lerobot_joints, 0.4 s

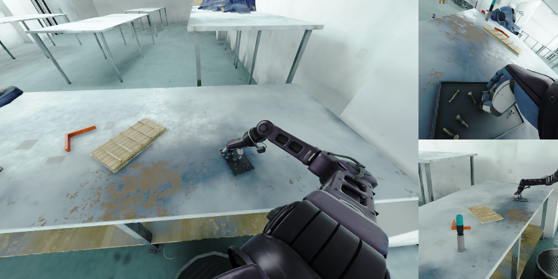R joints -10 67 6 96 105 -63 -43, 393 -347 2, -7 24 -97, 76 64 10, 6, tips 15 26 90, 15 53 92, 6 36 62, -8 34 55, -18 33 50. Torso joints 550. Base. Head -34 44. Camera 117 -49 515, 59 -40 -70, -56 -83 0
{"j1.pos": -9.7, "j2.pos": 66.7, "j3.pos": 6.4, "j4.pos": 96.4, "j5.pos": 104.6, "j6.pos": -63.1, "j7.pos": -42.7, "grip.pos": 7, "thumb_x.pos": 14.7, "thumb_y.pos": 26.3, "thumb_z.pos": 90.3, "index_x.pos": 14.7, "index_y.pos": 53.0, "index_z.pos": 91.8, "middle_x.pos": 5.7, "middle_y.pos": 36.4, "middle_z.pos": 62.2, "ring_x.pos": -8.4, "ring_y.pos": 33.7, "ring_z.pos": 55.5, "little_x.pos": -18.0, "little_y.pos": 33.1, "little_z.pos": 50.3, "t1.pos": 550.5, "forward.pos": 0.0, "left.pos": 0.0, "turn_left.pos": 0.0, "pan.pos": -34.0, "tilt.pos": 44.5}

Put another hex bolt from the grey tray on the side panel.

{"j1.pos": -9.5, "j2.pos": 66.6, "j3.pos": 6.2, "j4.pos": 96.2, "j5.pos": 104.5, "j6.pos": -63.0, "j7.pos": -42.8, "grip.pos": 0, "thumb_x.pos": 14.7, "thumb_y.pos": 31.5, "thumb_z.pos": 90.6, "index_x.pos": 15.9, "index_y.pos": 46.3, "index_z.pos": 91.9, "middle_x.pos": 5.7, "middle_y.pos": 36.4, "middle_z.pos": 62.3, "ring_x.pos": -8.4, "ring_y.pos": 33.6, "ring_z.pos": 55.6, "little_x.pos": -18.0, "little_y.pos": 33.1, "little_z.pos": 50.4, "t1.pos": 550.3, "forward.pos": 0.1, "left.pos": 0.1, "turn_left.pos": 0.0, "pan.pos": -34.0, "tilt.pos": 44.5}
